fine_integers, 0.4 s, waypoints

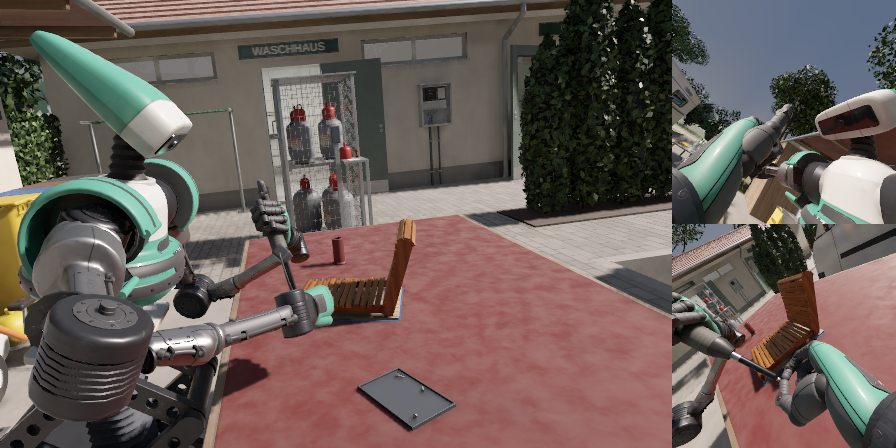R 370 -38 117, -43 82 -39, 90 44 -5, 0, tips 18 41 106, 19 53 108, 7 45 62, -10 43 56, -22 42 51. L 279 36 297, -82 -52 22, -52 53 -67, 0, tips 66 -95 79, 21 -42 76, 5 -42 77, -11 -35 73, -28 -42 75. Base. Camera 361 -936 481, 11 97 -22, 99 -14 -9
37026,-3769,11672,-11049,-17071,-6647,0,1784,4114,10592,1896,5317,10753,673,4481,6249,-994,4266,5579,-2157,4168,5071,27939,3613,29737,-1394,-14291,11056,0,6576,-9547,7947,2145,-4234,7626,465,-4163,7655,-1099,-3488,7254,-2849,-4247,7477,0,0,0

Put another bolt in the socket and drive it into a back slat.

36913,-3335,11843,-8946,-18375,-7624,0,2069,5790,9447,2299,3729,9616,669,4484,6242,-1007,4282,5563,-2115,4171,5060,27909,3608,29788,-1433,-14349,11063,21,6491,-9582,7931,2147,-4249,7380,466,-4143,7301,-1118,-3611,6879,-2855,-4242,7358,-6,2,0
